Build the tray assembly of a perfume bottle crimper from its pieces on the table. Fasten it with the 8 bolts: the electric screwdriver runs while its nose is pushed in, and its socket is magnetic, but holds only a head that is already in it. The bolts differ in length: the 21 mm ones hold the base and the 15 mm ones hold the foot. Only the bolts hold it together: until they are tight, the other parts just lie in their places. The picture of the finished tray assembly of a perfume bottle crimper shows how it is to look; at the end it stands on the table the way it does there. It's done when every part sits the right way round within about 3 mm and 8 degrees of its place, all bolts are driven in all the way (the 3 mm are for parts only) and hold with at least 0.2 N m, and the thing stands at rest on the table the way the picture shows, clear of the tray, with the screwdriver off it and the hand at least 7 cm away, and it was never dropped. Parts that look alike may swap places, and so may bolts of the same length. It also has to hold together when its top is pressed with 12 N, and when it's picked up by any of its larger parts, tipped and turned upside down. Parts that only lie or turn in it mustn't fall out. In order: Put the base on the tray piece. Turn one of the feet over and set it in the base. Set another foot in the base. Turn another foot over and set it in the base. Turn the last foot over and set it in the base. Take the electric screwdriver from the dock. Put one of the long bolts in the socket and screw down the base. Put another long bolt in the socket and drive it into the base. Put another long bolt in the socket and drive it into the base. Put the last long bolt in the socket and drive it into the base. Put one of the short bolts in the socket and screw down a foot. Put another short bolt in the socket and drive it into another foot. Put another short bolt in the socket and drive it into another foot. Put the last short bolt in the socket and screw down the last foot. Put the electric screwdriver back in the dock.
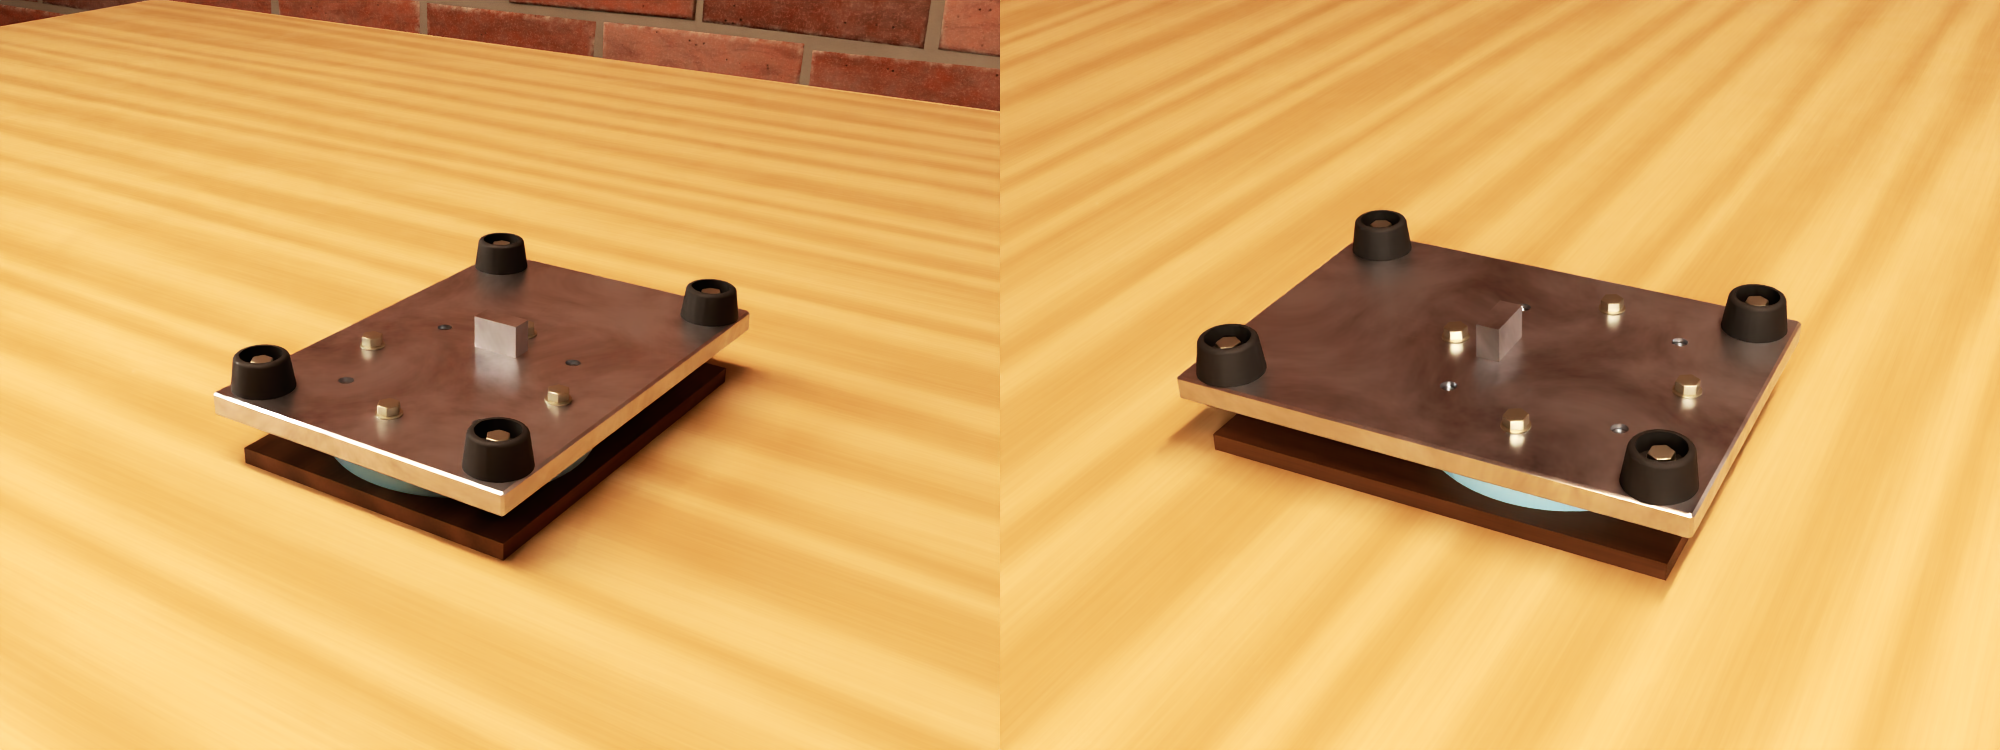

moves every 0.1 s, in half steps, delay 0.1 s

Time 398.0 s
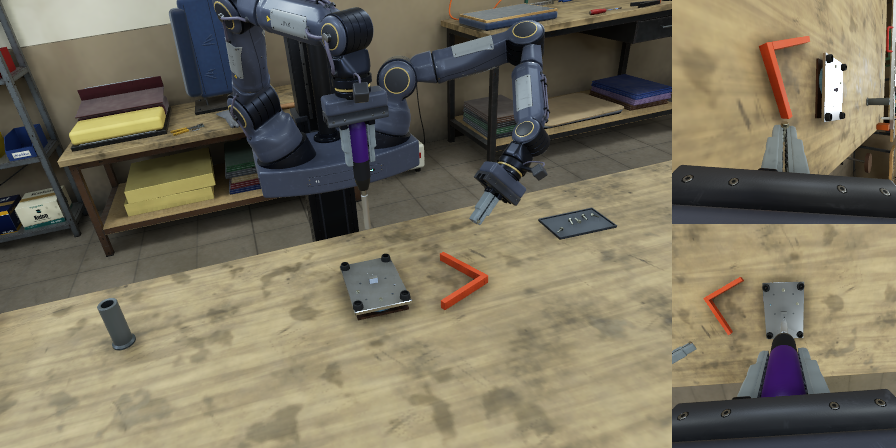C530 R500595468499600499403499476032e449526527 L560653499434560455432427502003e616581592

L463490490468520497500
L461488489466518496500
L463486492466518496500
L463488494464518498500
L465488494464516496500
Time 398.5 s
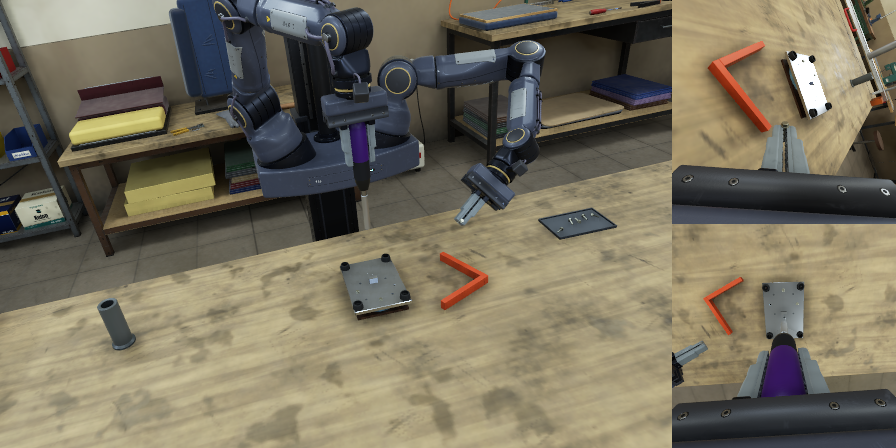C530 R500595468499600499403499476032e449526527 L552651496427549452433433533003e617591593

R499496504 L465488494466514496500
R505496507 L465488494466514496500
R516496515 L465488494464514496500
R532498526 L465486490462514496500e486566502
R545498536 L465488490462512496500
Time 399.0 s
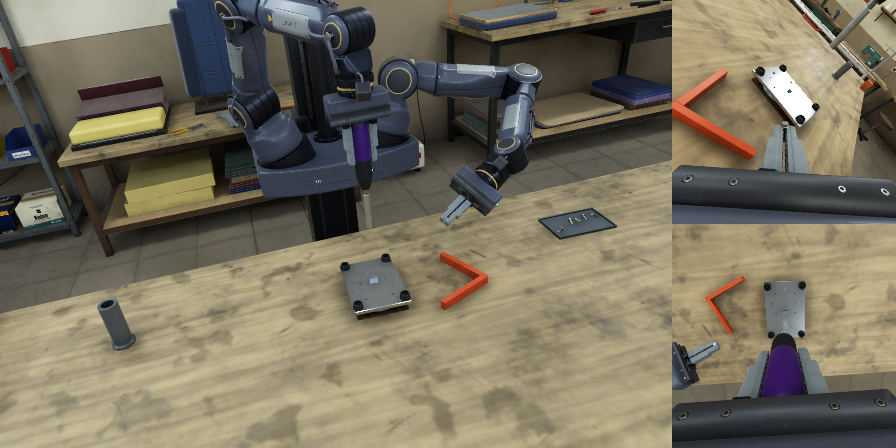C530 R502595469499600499403499476032e450526527 L543649494422535449438451561003e616607595

R553496544 L465488492463510494500
R559496549 L463490494463508494500
R563496549 L463488492463508494500
R561500547 L465490490464508496500
R555500544 L467490490468506497500
